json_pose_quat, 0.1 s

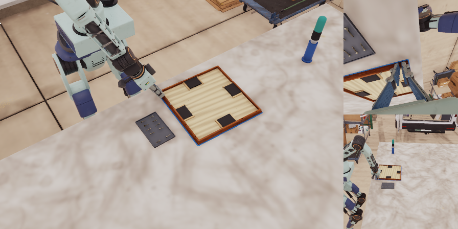R 360 115 37, 3 46 -89, -100 6 0, 9. Base. Camera 1208 -375 1099, -53 34 -78, 56 83 -1
{"arm": {"position": [0.360, 0.115, 0.037], "rotation": [0.174, -0.666, 0.707, 0.165], "gripper": 0.009}, "base": [0.000, 0.000, 0.000]}

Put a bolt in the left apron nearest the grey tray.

{"arm": {"position": [0.360, 0.115, 0.043], "rotation": [0.173, -0.665, 0.707, 0.164]}}
